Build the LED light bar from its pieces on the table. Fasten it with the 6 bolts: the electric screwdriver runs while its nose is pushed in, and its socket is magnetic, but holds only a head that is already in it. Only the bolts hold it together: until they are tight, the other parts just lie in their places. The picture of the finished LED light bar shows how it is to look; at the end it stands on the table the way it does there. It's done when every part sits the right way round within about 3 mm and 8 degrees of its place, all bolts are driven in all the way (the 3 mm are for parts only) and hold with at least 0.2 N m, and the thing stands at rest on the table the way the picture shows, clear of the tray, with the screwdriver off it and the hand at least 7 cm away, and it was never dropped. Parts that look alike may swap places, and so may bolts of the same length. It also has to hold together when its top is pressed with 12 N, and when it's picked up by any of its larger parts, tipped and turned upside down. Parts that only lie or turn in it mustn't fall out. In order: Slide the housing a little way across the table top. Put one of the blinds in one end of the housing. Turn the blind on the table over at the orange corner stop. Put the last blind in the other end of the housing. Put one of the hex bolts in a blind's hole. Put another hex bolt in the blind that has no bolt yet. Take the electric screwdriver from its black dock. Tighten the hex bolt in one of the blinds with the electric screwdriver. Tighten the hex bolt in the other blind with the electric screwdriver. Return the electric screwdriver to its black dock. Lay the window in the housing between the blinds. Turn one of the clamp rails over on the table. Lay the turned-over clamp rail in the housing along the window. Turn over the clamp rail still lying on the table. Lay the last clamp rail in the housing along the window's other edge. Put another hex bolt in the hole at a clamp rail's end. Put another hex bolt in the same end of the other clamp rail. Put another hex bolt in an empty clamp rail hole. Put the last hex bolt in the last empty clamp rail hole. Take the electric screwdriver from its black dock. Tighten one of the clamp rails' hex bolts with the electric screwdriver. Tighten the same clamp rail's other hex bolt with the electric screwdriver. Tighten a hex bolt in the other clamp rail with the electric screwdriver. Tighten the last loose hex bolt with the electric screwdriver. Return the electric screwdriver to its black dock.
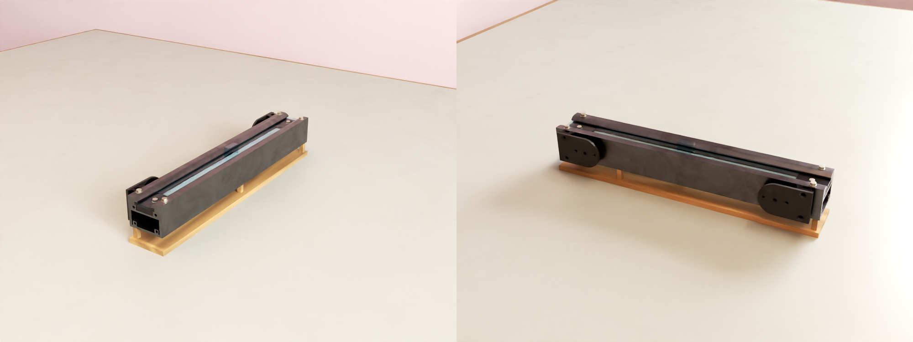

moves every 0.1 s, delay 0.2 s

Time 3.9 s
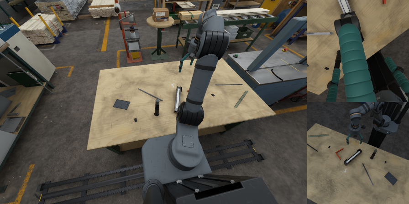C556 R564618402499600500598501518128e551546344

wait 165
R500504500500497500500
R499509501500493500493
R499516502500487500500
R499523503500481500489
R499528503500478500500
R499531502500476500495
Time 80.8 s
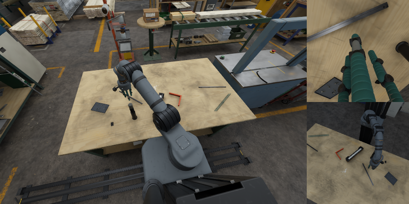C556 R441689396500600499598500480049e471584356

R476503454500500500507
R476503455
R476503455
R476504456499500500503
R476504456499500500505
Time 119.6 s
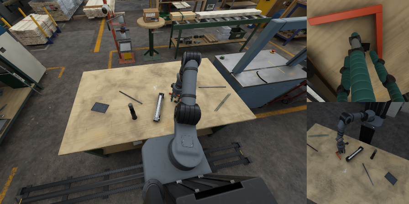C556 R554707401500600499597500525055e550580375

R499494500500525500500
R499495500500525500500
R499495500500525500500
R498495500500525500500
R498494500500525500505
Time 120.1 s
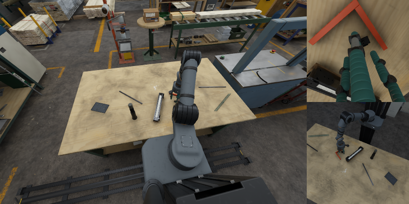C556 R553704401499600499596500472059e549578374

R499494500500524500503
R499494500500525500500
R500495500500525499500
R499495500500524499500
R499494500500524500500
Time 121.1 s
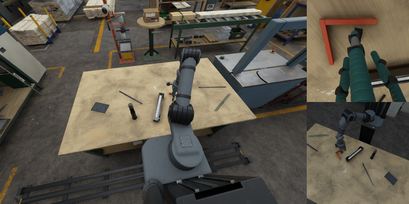C556 R552698401500600500539500408064e546574372

R500500499500499500497
hold
R500500500
hold
hold
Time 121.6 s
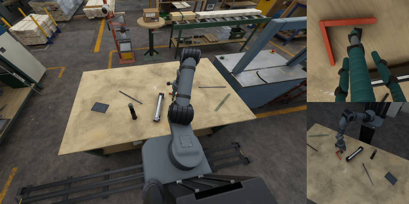C556 R552698401500600500537500407064e546574371

hold
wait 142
R500500500500501500493
R500502500500505500500
R501504500500510500483
R503507499500517500500
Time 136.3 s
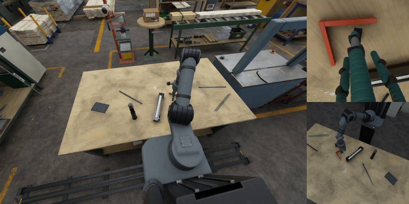C556 R552698401500600500536500407057e546574371

R505509498500522500487
R505513498500520500500
R503517498500515500500
R501517500500508500500
R501515500
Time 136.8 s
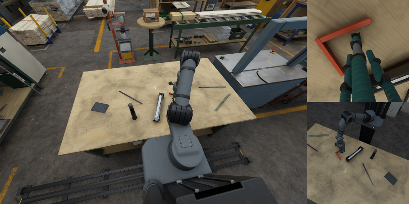C556 R554704400499600499504499400039e547577373

R500511500
R498507501
R495503502
R494500504
R493499504
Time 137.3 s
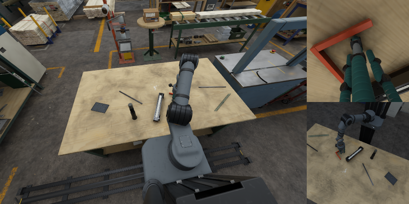C556 R553710401499600499500499400039e547583375

R492500504
R492501505
R492501505
R493500504
R493500504
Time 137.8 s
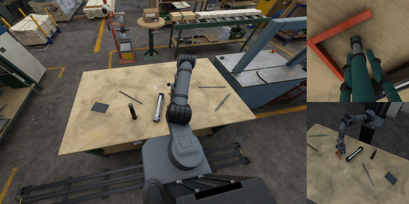C556 R550710403500600499500499400039e544584376

R495498503
R497496502
R503494498
R509494495
R514495493
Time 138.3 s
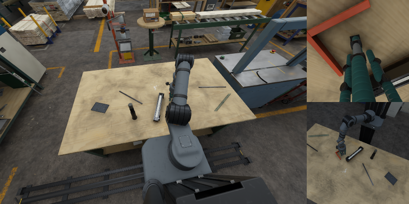C556 R547708404500600499500499400039e542584376

R514498492
R509500495
hold
hold
hold
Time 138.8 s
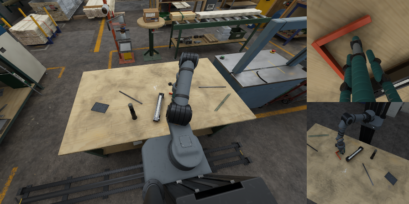C556 R553707401499600500500500400039e546581374

hold
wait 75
R501502500
R502503499500501500500
R503503499
R502503499
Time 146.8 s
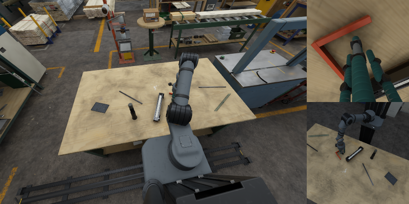C556 R553707401499600499500499400039e546581374

R502504499
R501504499
R501503500
R500503501
hold
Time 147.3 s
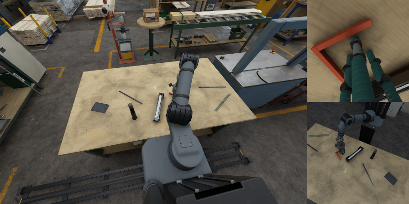C556 R554709401499600499499499400039e547583375

R500502501
hold
R500501500
R500501499
R500502499500501500500
hold
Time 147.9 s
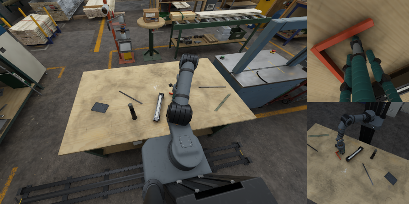C556 R554710401499600499499499400039e547584375

hold
R500502500
R500502500500500500490
R500500500500500500490
R500500500500500500490
R500500500500500500495
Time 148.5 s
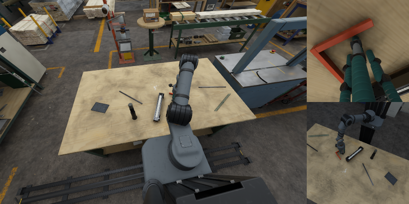C556 R554711401500600500498500400038e547584375

R500500500
hold
hold
R500500500500500500507
hold
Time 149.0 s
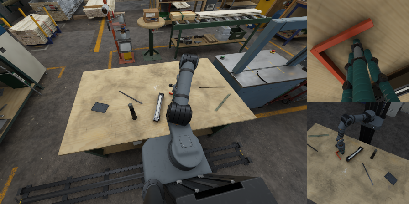C556 R554711401500600500498500400026e547584375

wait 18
R500496500
R500487501
R499476502501498500500
R499467503503493499500
R499468507505487497500
R498480512508481495500
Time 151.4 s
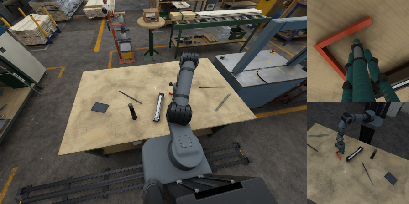C556 R554705401500600501499501400026e547579373

R498492515509478494500
R500497516510477493500
R500499516510477492500
R498499516510477491500
R496499516510478490500
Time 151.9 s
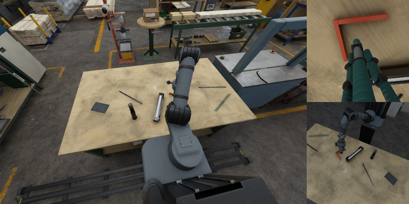C556 R554696407505599515530513405026e543570369

R497498515509479489500
R499498514508479487500
R501497514508480486500
R501497515509480485500
R500497515509480484500
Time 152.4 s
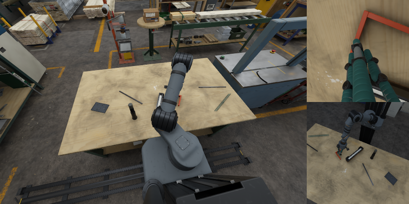C556 R552695416511592538572518433026e533576361

R500498515508481483500
R500498515507482483500
R500497515507482482500
R500497515508482481500
R500497515508483480500
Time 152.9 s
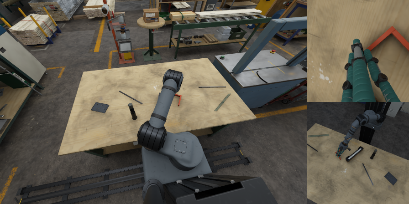C556 R551694424518581556595502467026e523591346

R500497515507484479500
R500498514506487481500
R500499510505490485500
R500499507504494490500
R500499503
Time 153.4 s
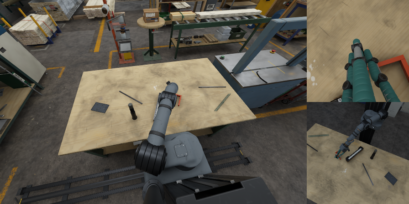C556 R550693432523566572595469497026e518614331

R500500501501499499500
hold
hold
hold
hold
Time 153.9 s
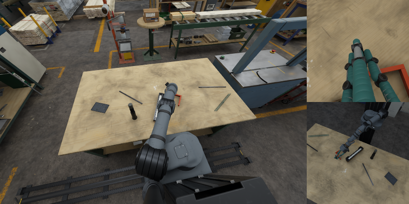C556 R550693434525561576592461501026e518621327

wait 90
R500506498
R499514496
R499520494
R498522492500500499500
R498517490
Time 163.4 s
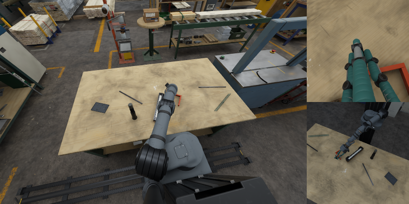C556 R550696433524561575592461502026e518624327

R498508490499500500500
R497503490498500501500
R497502490496500502500
R498501493491500503500
R497501494486500504500
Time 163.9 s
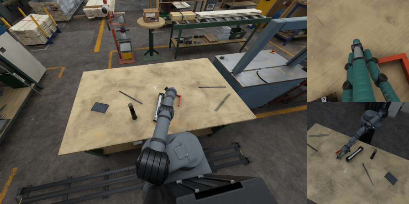C556 R549703428524562575592461502026e517630322

R497501494483500505500
R497501494483500506500
R498501495483500506500
R498501495484500506500
R499502494486500505500
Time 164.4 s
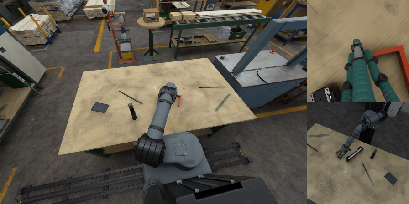C556 R548703425520578559594469510027e520605340

R499502494488500505500
R499503495489500505500
R499503496489500504500
R499503495489500504500
R499503494490500504500
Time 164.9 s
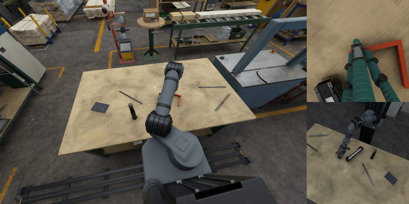C556 R547703424513591538597479516027e528586364

R500503493491499504500e521493518
R500503492490500504500
R497502492490500504500
R494503487487499505500
R491503482485499506500
